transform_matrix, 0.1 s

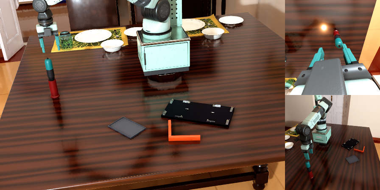R 113 -574 273, 0 0 -100, 11 -99 0, 62. Camera 1885 -324 947, -87 9 -49, 14 99 -6
matrix: 0.994 0.111 0.003 0.113 0.111 -0.994 0.002 -0.574 0.004 -0.002 -1.000 0.273; gripper: 0.062

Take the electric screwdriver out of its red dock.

matrix: 0.996 0.087 -0.004 0.099 0.087 -0.996 -0.001 -0.597 -0.004 0.001 -1.000 0.258
